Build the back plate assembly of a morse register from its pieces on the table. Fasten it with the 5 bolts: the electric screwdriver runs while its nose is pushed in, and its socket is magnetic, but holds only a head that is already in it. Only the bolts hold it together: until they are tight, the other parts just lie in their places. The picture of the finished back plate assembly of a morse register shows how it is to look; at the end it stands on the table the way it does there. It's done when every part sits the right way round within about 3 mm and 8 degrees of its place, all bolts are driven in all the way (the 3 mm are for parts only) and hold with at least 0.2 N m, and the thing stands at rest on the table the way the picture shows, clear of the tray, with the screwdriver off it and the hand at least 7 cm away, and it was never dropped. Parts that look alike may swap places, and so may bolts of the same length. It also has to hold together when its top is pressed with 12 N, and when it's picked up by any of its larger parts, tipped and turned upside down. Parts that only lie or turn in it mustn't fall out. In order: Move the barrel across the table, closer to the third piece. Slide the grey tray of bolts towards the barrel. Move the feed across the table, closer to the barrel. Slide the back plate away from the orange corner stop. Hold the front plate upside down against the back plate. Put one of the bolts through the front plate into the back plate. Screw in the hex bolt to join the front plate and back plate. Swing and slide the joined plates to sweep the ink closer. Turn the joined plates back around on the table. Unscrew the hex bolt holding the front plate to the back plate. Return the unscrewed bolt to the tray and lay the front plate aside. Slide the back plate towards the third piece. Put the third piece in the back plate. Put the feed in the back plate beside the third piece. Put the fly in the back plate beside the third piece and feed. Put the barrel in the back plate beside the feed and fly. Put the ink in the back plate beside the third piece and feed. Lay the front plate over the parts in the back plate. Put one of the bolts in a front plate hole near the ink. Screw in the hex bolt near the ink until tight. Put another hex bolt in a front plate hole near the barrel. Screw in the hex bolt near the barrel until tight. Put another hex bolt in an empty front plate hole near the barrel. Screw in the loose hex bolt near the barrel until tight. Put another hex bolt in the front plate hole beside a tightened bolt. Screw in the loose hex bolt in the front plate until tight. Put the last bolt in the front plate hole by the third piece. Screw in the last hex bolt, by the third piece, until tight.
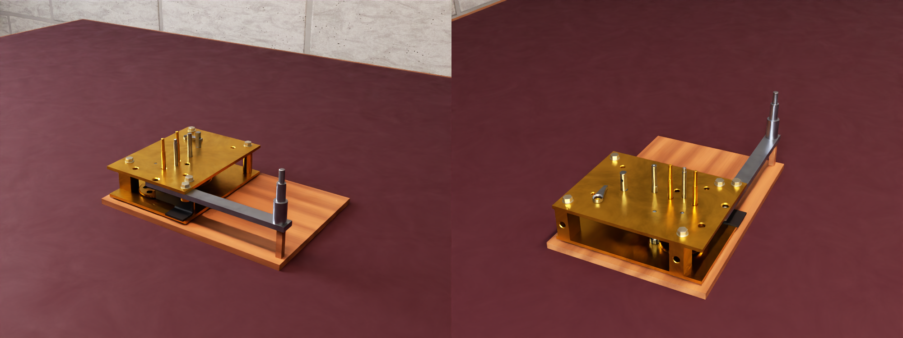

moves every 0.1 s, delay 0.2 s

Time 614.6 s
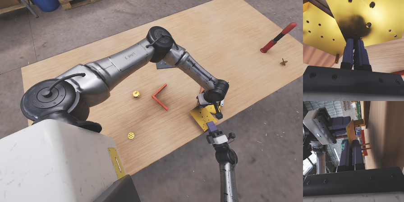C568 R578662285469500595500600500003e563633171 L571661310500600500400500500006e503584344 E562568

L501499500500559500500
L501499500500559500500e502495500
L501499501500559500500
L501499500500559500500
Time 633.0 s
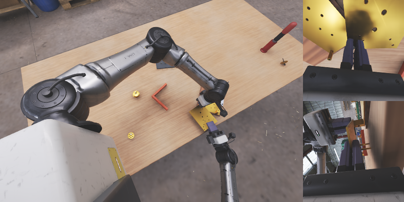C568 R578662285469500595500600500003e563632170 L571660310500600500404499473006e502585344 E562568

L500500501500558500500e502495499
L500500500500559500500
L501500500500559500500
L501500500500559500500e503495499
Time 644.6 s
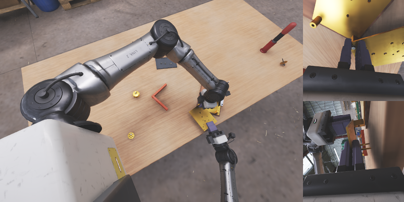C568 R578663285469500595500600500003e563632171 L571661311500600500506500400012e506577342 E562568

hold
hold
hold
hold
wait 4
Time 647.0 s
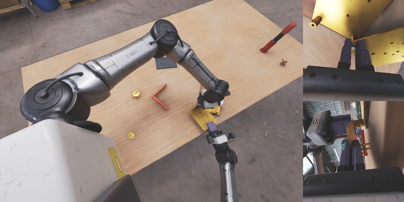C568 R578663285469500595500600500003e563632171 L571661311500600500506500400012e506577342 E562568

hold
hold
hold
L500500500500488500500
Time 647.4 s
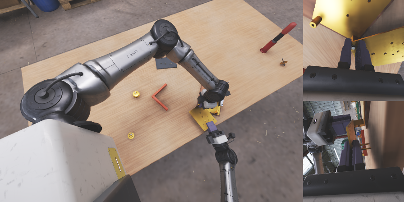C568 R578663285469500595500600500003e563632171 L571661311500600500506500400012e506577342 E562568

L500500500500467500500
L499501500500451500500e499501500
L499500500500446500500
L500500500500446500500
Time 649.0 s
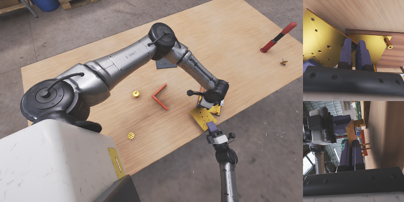C568 R578662285469500595500600500003e563632171 L571661310500600501534499594012e504581343 E562568

L500500500500445500500
L500500500500445500500
L499500500500446500500e498503501
L500500500500446500500
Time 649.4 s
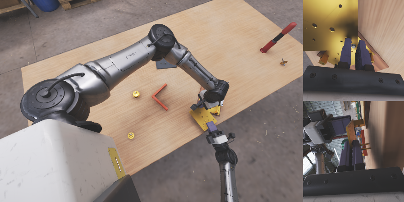C568 R578663285469500595500600500003e563632171 L571661310499600501456499590012e504582343 E562568

L500500500500446500500e499502500
L500501500500445500500
L500500500500445499500
L500500500500446500500e498503501
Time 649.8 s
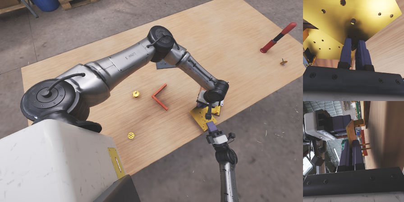C568 R578663285469500595500600500003e563633171 L571661310499600500405499530012e503584343 E562568

L500500501500446500500
L501499500500458500497
L499500500500479500505
hold
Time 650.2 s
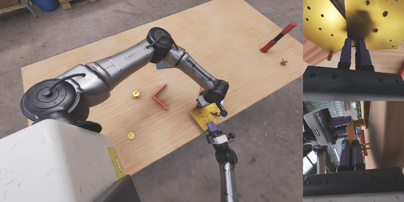C568 R578662285469500595500600500003e563632171 L572661310500600499411499454012e503585343 E562568

hold
hold
L501500500500500500497
hold
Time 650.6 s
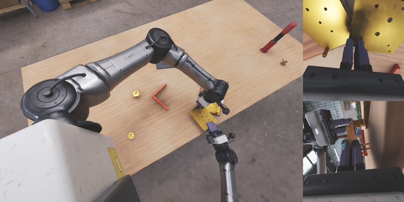C568 R578662285469500595500600500003e563632171 L571661310500600500417500445007e502586344 E562568

hold
L500500500500513500500
L500500500500536500500e502495500
L500500500500553500500
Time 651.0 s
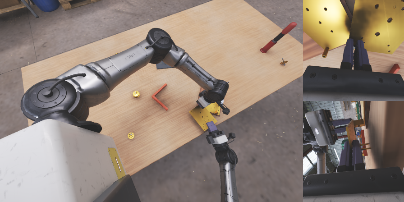C568 R578662285469500595500600500003e563632171 L571661310500600500416499446006e502586343 E562568

L500500500500558500500
L500500500500559500500e502494499
L500500500500559500500
L500500500500559500500
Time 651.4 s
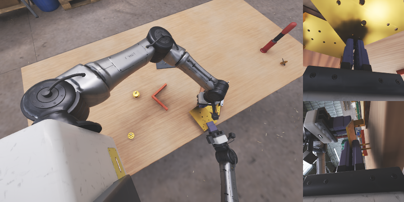C568 R578662285469500595500600500003e563632171 L571661310499600500402499519006e503584343 E562568

L500499500500559500500e502495500
L500499500500559500500
L500499500500559500500
L500499500500559500500e502495500
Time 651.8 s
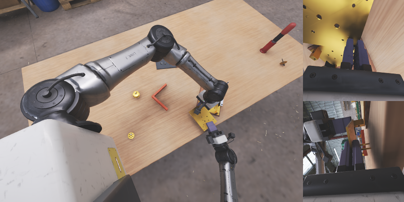C568 R578663285469500595500600500003e563633171 L571662309500600500452499588006e503583343 E562568

L500499500500559500500
L500499500500559500500
L500499500500559500500e502496499
L500499500500559500500
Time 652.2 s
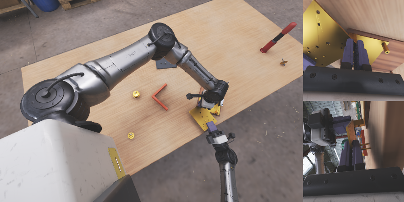C568 R578663285469500595500600500003e563632171 L571661309500600500536500593006e504581343 E562568

L501500500501559500500
L501500500501559500500e503496499
L500500500500559500500
L500499500500559500500
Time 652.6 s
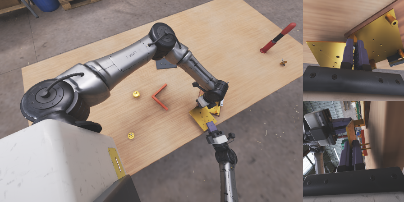C568 R578663285469500595500600500003e563632171 L570662310500600501595500532006e505580343 E562568

L500499500500559500500e501496499
L500499500500559500500
L501499500500559500500
L500499500500559500500e502497500
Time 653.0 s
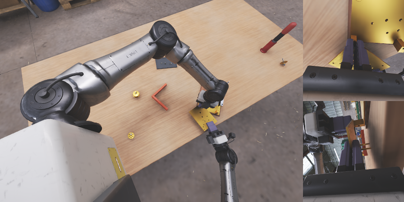C568 R578663285469500595500600500003e563633171 L570662310500600500585500448006e505579343 E562568

L500499500500559500500
L500500500500546500506
L500500500500522500500
L500500500500506500500
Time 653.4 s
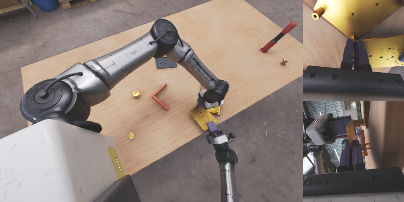C568 R578662285469500595500600500003e563632171 L571661311500600500517500401006e506577343 E562568

hold
hold
hold
hold
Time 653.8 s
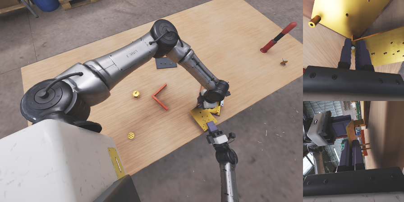C568 R578662285469500595500600500003e563632171 L571661310500600500505500400012e506577342 E562568

hold
hold
hold
hold
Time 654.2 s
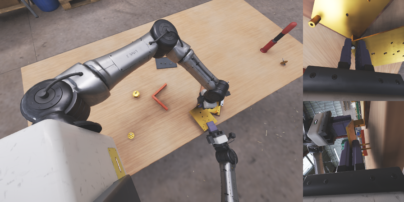C568 R578662285469500595500600500003e563632171 L571661310500600500506500400012e506577343 E562568

hold
hold
hold
hold
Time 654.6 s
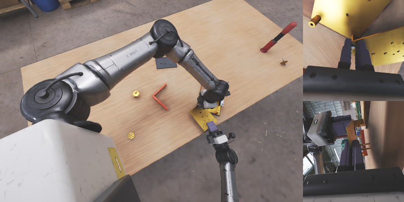C568 R578662285469500595500600500003e563632171 L571661310500600500506500400012e506577343 E562568

hold
hold
hold
hold
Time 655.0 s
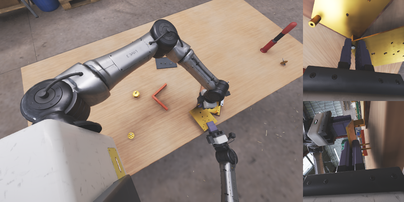C568 R578662285469500595500600500003e563632171 L571661310500600500506500400012e506577343 E562568

hold
hold
hold
hold
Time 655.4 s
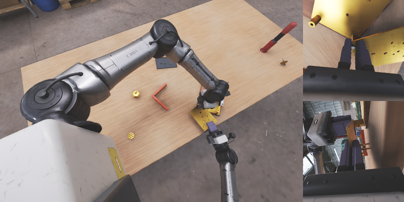C568 R578662285469500595500600500003e563632171 L571661310500600500506500400012e506577343 E562568

hold
hold
hold
hold
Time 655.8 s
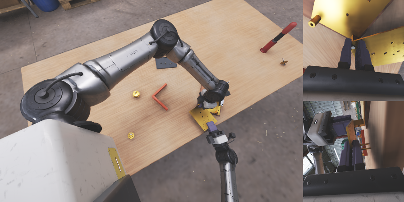C568 R578662285469500595500600500003e563632171 L571661310500600500506500400012e506577343 E562568

hold
hold
hold
hold
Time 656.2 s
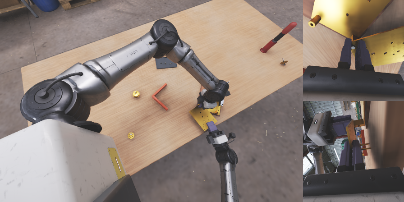C568 R578662285469500595500600500003e563632171 L571661310500600500506500400012e506577343 E562568

hold
hold
hold
hold
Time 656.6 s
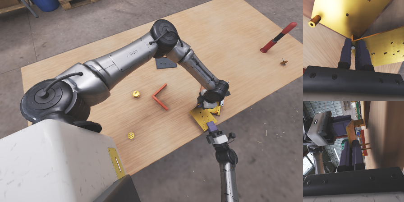C568 R578662285469500595500600500003e563632171 L571661310500600500506500400012e506577343 E562568

hold
hold
hold
L500500500500494500500
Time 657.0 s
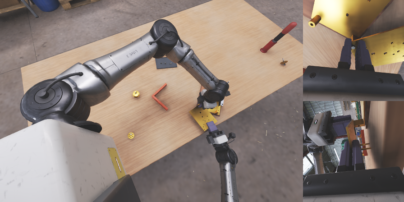C568 R578662285469500595500600500003e563632171 L571661310500600500506500400012e506577343 E562568

L501500500500473500500e500498500
L501500501500452500500
L501499501500443500500
L499500501500441500500e498501501
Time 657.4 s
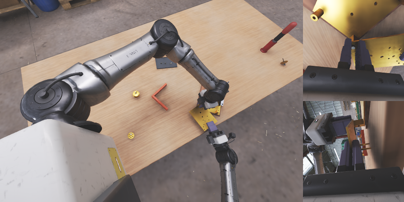C568 R578662285469500595500600500003e563632171 L571661310500600500532500405012e506577342 E562568

L500500500500441500500
L500500500500442500500
L500500500500441500500e499501500
L500500500500441500500
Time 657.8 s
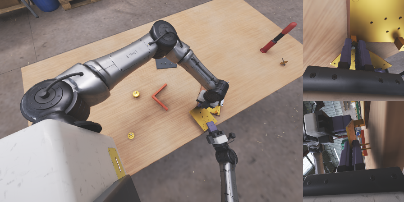C568 R578662285469500595500600500003e563632171 L571661310500600500593500463012e505578343 E562568

L500500499500441500500
L500501500500441500500e499503501
L500500500500441500500
L500499500500441500500
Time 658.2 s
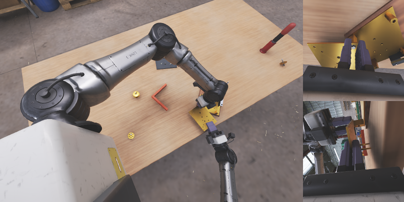C568 R578663285469500595500600500003e563633171 L570662310500600500588500547012e505581343 E562568

L500499500500441500500e499501500
L500500500500441500500
L500500500500442500500
L500501500500441501500e499503500
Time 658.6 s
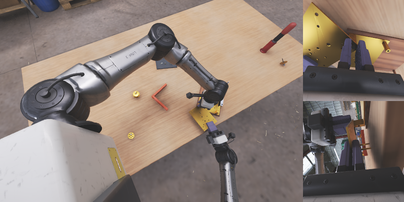C568 R578663285469500595500600500003e563633171 L571662310500600501520499598012e504581343 E562568

L500500500500441500500
L501499500500441500500
L500500501500441500500e498503501
L500500501500441500500
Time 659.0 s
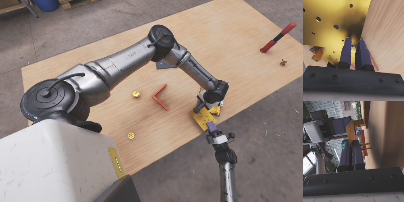C568 R578663285469500595500600500003e563633171 L571662309499600500438499578012e504583343 E562568

L500500500500441500500e499502500
L500500500500441500500
L501500500500442500500
L500500500500447500497e498504500
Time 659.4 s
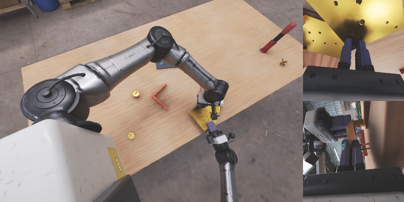C568 R578663285469500595500600500003e563633171 L571662310499600500400499503012e503584343 E562568

L500500500500467500497
L500500500500489500497
L500501500500499500497
L500500500500500500497
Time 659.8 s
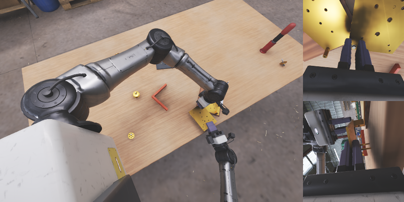C568 R578663285469500595500600500003e563633171 L572662310499600499417499445012e502586343 E562568

L500500500500500500497
hold
hold
L500500501500506500500
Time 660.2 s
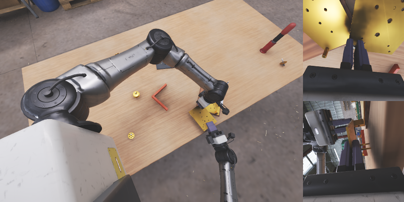C568 R578663285469500595500600500003e563633171 L572662310499600499417499445006e502586343 E562568

L500500501500527500500
L500500501500547499500e502495501
L500500501500556499500
L500500501500558500500
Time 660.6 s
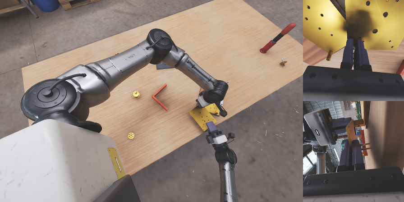C568 R578663285469500595500600500003e563633171 L571662310499600499405499468006e502586343 E562568

L500500501500559500500e503495499
L500500501500559500500
L501500501501559500500
L501500501501559500500e502496499
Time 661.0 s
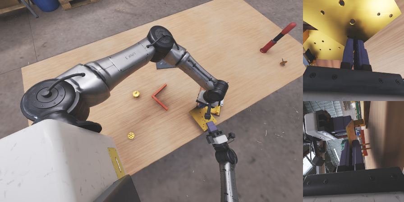C568 R578663285469500595500600500003e563632171 L571662310499600499414500551006e503584343 E562568

L501500501500559500500
L501500501500559500500e502495500
L500499500500558500500
L499499501500558500500
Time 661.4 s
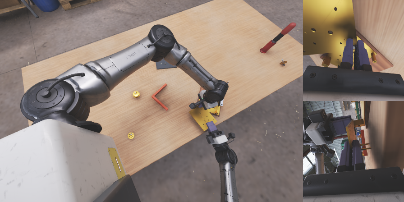C568 R578663285469500595500600500003e563632171 L571662310499600500484500599007e504582343 E562568

L499499501500559500500e501495500
L500499501500559500500
L501499501500559500500
L501500501500559500500e502496499
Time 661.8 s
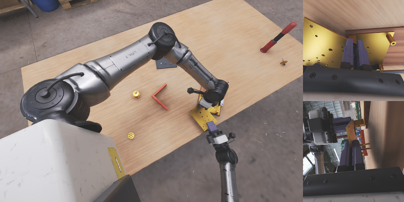C568 R578662285469500595500600500003e563632171 L570661310500600500565500576007e504580343 E562568

L500500501500559499500
L500500500500559499500
L500500500501558500500e502496499
L500500499501558500500
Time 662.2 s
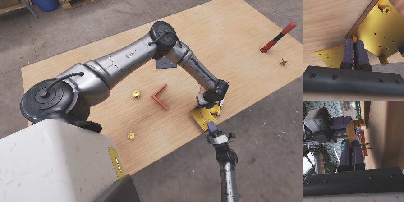C568 R578662285469500595500600500003e563632171 L570661310500600500600500499006e505579343 E562568

L500500500500559500500
L500499500500554500505e501497500
L500499500500532500500
L500499500500511500500
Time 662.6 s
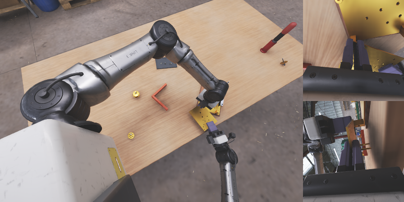C568 R578662285469500595500600500003e563632171 L571661311500600500565500424006e505578343 E562568

hold
hold
hold
hold
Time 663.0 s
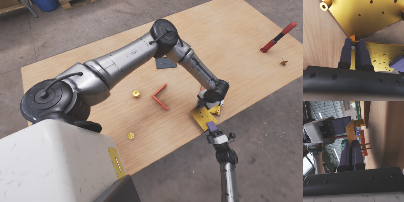C568 R578662285469500595500600500003e564632170 L571661311500600500550500413012e506577343 E562568

hold
hold
hold
hold
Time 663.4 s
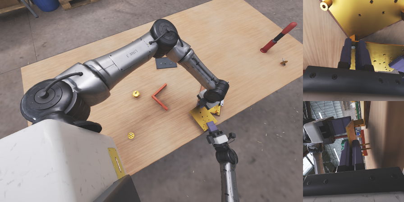C568 R578662285469500595500600500003e564632170 L571661311500600500550500413012e506577343 E562568

hold
hold
hold
hold
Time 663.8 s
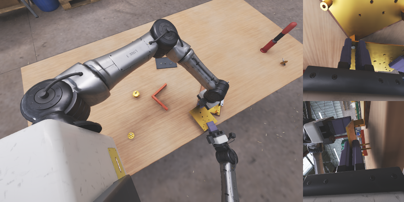C568 R578662285469500595500600500003e564632170 L571661311500600500550500413012e506577343 E562568

hold
hold
hold
hold
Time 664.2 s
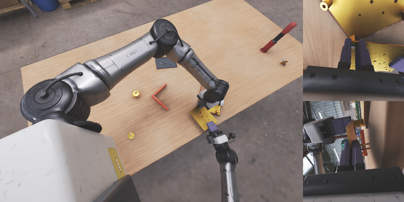C568 R578662285469500595500600500003e564632170 L571661311500600500550500413012e506577343 E562568

hold
hold
hold
hold
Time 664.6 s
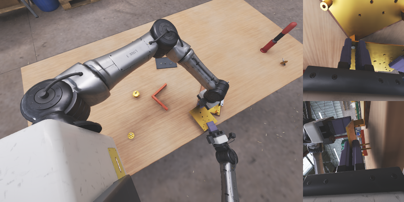C568 R578662285469500595500600500003e564632170 L571661311500600500550500413012e506577343 E562568

hold
hold
hold
hold
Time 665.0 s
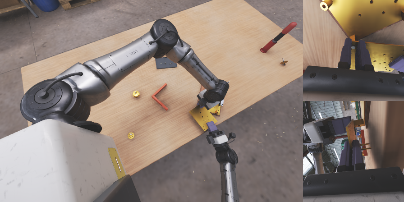C568 R578662285469500595500600500003e564632170 L571661311500600500550500413012e506577343 E562568

hold
hold
hold
hold
